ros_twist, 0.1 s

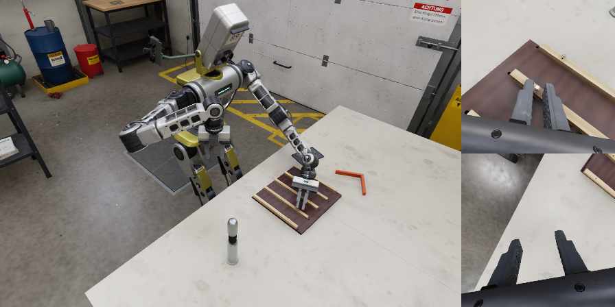R 328 -291 308, 0 0 -100, 76 65 0, 44. L 615 -73 41, 30 -74 -60, -93 -37 0, 14. Base. Camera 929 -897 1011, -51 59 -63, 76 65 0

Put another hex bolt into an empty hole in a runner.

right_twist: {linear: {x: 0.000, y: 0.000, z: 0.000}, angular: {x: 0.00, y: 0.00, z: 0.00}}
right_gripper: {position: 0.044}
left_twist: {linear: {x: 0.003, y: 0.009, z: 0.050}, angular: {x: 0.00, y: 0.00, z: 0.00}}
left_gripper: {position: 0.014}
cmd_vel: {linear: {x: 0.000, y: 0.000}, angular: {z: 0.00}}
